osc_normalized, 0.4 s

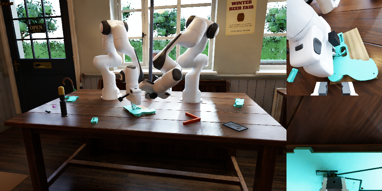R 414 -49 47, 0 1 -100, -79 -61 0, 0. L 487 78 160, -52 -67 -54, -48 74 -46, 20. Camera 1712 312 474, -95 -21 -25, -21 98 -2

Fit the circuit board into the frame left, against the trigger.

[0.000, 0.000, 0.000, 0.000, 0.000, 0.000, 0.62, 0.000, 0.000, 0.000, 0.000, 0.000, 0.000, 0.50]
